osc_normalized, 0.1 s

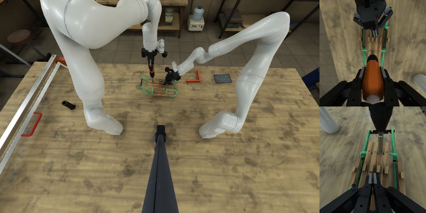R 423 -20 100, -17 70 -69, 99 12 -12, 1. L 432 75 261, 0 3 -100, -100 0 0, 33. Camera -101 2 803, 41 1 -91, 3 -100 0

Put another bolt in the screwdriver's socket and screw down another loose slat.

[-0.001, -0.002, 0.024, 0.000, 0.000, 0.000, 0.86, 0.001, -0.002, 0.039, 0.000, 0.000, 0.000, 0.46]
